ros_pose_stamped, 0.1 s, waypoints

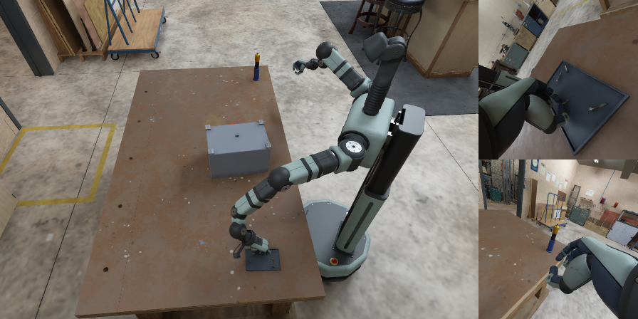R 523 -478 249, 52 27 -81, 68 -71 20, 5, tips 14 26 91, 15 52 92, 5 36 62, -8 34 55. L 274 568 3, 0 0 -100, 93 36 0, 2, tips 14 -29 90, 15 -51 92, 6 -37 62, -9 -34 55. Base. Camera 108 1111 1251, 30 -60 -75, -90 -44 0
right_pose: {position: {x: 0.5228, y: -0.4783, z: 0.2487}, orientation: {x: -0.870, y: -0.383, z: -0.309, w: 0.021}}
right_gripper: {position: 0.0054}
right_thumb: {thumb_x: 0.0145, thumb_y: 0.0263, thumb_z: 0.0906}
right_index: {index_x: 0.0151, index_y: 0.0523, index_z: 0.0917}
right_middle: {middle_x: 0.0054, middle_y: 0.0362, middle_z: 0.0624}
right_ring: {ring_x: -0.0082, ring_y: 0.0337, ring_z: 0.0553}
left_pose: {position: {x: 0.2744, y: 0.5684, z: 0.0033}, orientation: {x: 0.565, y: 0.825, z: -0.002, w: 0.000}}
left_gripper: {position: 0.0024}
left_thumb: {thumb_x: 0.0142, thumb_y: -0.0287, thumb_z: 0.0905}
left_index: {index_x: 0.0150, index_y: -0.0507, index_z: 0.0915}
left_middle: {middle_x: 0.0057, middle_y: -0.0369, middle_z: 0.0619}
left_ring: {ring_x: -0.0087, ring_y: -0.0341, ring_z: 0.0551}
base: {forward: 0.0000, left: 0.0000, turn_left: 0.000}

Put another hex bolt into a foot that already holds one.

right_pose: {position: {x: 0.5226, y: -0.4785, z: 0.2487}, orientation: {x: -0.870, y: -0.383, z: -0.309, w: 0.021}}
right_gripper: {position: 0.0048}
right_thumb: {thumb_x: 0.0146, thumb_y: 0.0268, thumb_z: 0.0906}
right_middle: {middle_x: 0.0054, middle_y: 0.0362, middle_z: 0.0625}
right_ring: {ring_x: -0.0082, ring_y: 0.0336, ring_z: 0.0546}
left_pose: {position: {x: 0.2735, y: 0.5702, z: 0.0013}, orientation: {x: 0.565, y: 0.825, z: -0.002, w: 0.000}}
left_gripper: {position: 0.0027}
left_thumb: {thumb_x: 0.0142, thumb_y: -0.0285, thumb_z: 0.0906}
left_index: {index_x: 0.0149, index_y: -0.0508, index_z: 0.0916}
left_middle: {middle_x: 0.0056, middle_y: -0.0369, middle_z: 0.0620}
left_ring: {ring_x: -0.0087, ring_y: -0.0341, ring_z: 0.0552}
base: {forward: -0.0002, left: 0.0004, turn_left: 0.000}
